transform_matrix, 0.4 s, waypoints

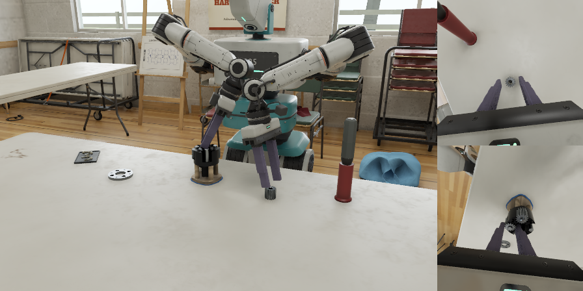R 417 -45 114, 19 -40 -90, 90 44 0, 31. L 487 199 57, 7 25 -97, 97 -23 1, 50. Base. Camera 1467 507 515, -85 -41 -33, -43 90 -1
right matrix: -0.399 0.896 0.192 0.417 0.804 0.443 -0.397 -0.045 -0.441 -0.004 -0.898 0.114; gripper: 0.031
left matrix: 0.221 0.973 0.068 0.487 0.940 -0.231 0.249 0.199 0.258 0.008 -0.966 0.057; gripper: 0.050
base: 0.000 0.000 0.000

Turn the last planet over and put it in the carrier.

right matrix: -0.399 0.896 0.193 0.417 0.802 0.443 -0.400 -0.045 -0.444 -0.005 -0.896 0.114; gripper: 0.046
left matrix: 0.221 0.973 0.068 0.487 0.940 -0.231 0.249 0.198 0.258 0.008 -0.966 0.057
